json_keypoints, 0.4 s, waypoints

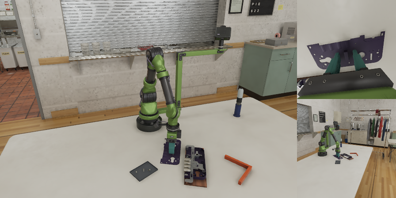R 299 36 17, 0 -1 -100, -89 46 0, 40. Camera 1160 -344 725, -88 26 -40, 29 96 -2
{"arm": {"points": [298.7, 36.8, 137.0, 325.3, 22.2, 17.0, 271.9, 50.0, 16.9]}}

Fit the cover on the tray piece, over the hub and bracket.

{"arm": {"points": [298.5, 35.5, 137.0, 307.4, 31.5, 17.0, 289.5, 40.7, 17.1]}}
